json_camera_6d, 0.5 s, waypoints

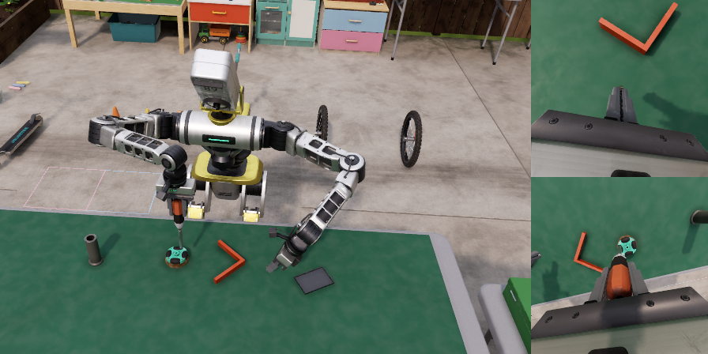R -272 108 1513, -5 78 62, -100 -9 4, 30. L 18 297 1586, -55 61 57, 36 -44 82, 2. Base. Camera 1286, 5 -78 -62
{"right": {"position": [-0.272, 0.108, 1.513], "rotation": [-0.086, 0.616, -0.783, -0.995, -0.090, 0.038], "gripper": 0.030}, "left": {"position": [0.018, 0.297, 1.586], "rotation": [-0.755, -0.656, -0.016, 0.364, -0.438, 0.822], "gripper": 0.002}, "base": [0.000, 0.000, 0.000]}

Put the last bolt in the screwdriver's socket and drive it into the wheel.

{"right": {"position": [-0.246, 0.106, 1.473], "rotation": [-0.086, 0.617, -0.783, -0.995, -0.091, 0.038], "gripper": 0.000}, "left": {"position": [-0.101, 0.283, 1.584], "rotation": [-0.432, -0.810, -0.396, 0.182, -0.509, 0.842], "gripper": 0.003}, "base": [0.000, 0.000, 0.000]}
